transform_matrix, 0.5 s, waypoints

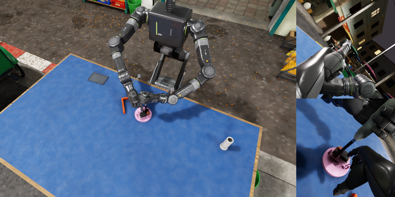R 618 43 67, 4 6 -100, 51 86 7, 69, tips 15 -10 124, 15 104 124, 6 43 74, -10 40 66, -21 39 59. L 614 55 242, -13 -97 23, -99 9 -14, 0, tips 68 -94 79, 21 -42 82, 6 -32 72, -11 -30 68, -28 -41 71. Base. Camera 1176 413 1065, -52 -27 -81, -45 89 -1
right matrix: -0.860 0.509 0.036 0.618 0.510 0.858 0.062 0.043 0.001 0.072 -0.997 0.067; gripper: 0.069; thumb: 0.015 -0.010 0.124; index: 0.015 0.104 0.124; middle: 0.006 0.043 0.074; ring: -0.010 0.040 0.066; little: -0.021 0.039 0.059
left matrix: -0.115 -0.985 -0.125 0.614 0.240 0.095 -0.966 0.055 0.964 -0.141 0.225 0.242; gripper: 0.000; thumb: 0.068 -0.094 0.079; index: 0.021 -0.042 0.082; middle: 0.006 -0.032 0.072; ring: -0.011 -0.030 0.068; little: -0.028 -0.041 0.071
base: 0.000 0.000 0.000

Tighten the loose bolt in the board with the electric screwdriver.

right matrix: -0.860 0.508 0.036 0.618 0.510 0.858 0.062 0.043 0.001 0.072 -0.997 0.067
left matrix: -0.115 -0.985 -0.125 0.614 0.236 0.095 -0.967 0.055 0.965 -0.141 0.221 0.242; thumb: 0.064 -0.096 0.080; index: 0.021 -0.042 0.077; middle: 0.006 -0.034 0.066; ring: -0.011 -0.032 0.063; little: -0.028 -0.041 0.070
